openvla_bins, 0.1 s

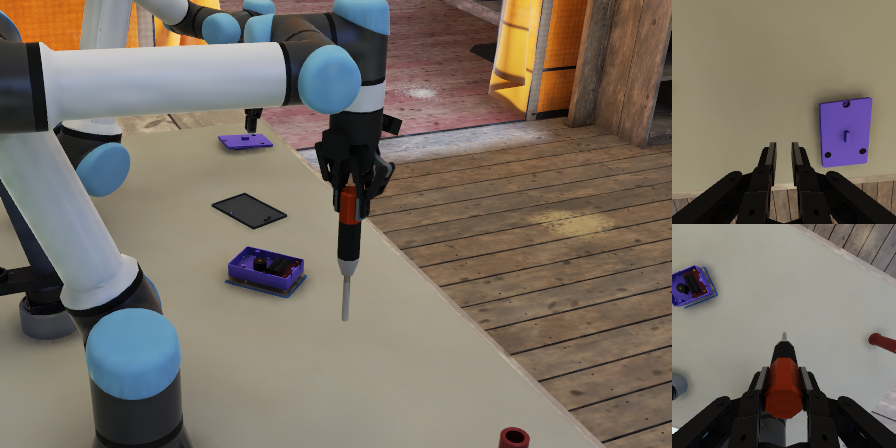R 23 -35 1305, -4 89 46, 75 33 -57, 32. L -210 -253 2181, -11 90 42, -31 -43 85, 17. Camera 876, 4 -89 -45

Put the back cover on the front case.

128 128 128 128 128 128 68 126 121 145 127 124 127 51
